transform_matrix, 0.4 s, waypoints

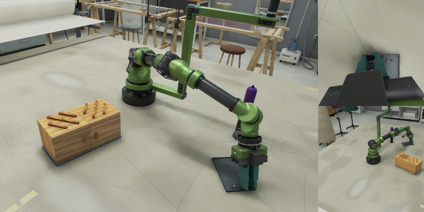R 272 607 782, 26 27 -93, 72 -69 -1, 20. Camera 879 607 1348, -75 -42 -51, -52 85 6
matrix: 0.645 0.720 0.256 0.272 0.666 -0.694 0.274 0.607 0.375 -0.006 -0.927 0.782; gripper: 0.020

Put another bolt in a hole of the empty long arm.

matrix: 0.644 0.720 0.256 0.273 0.667 -0.694 0.273 0.607 0.375 -0.005 -0.927 0.778
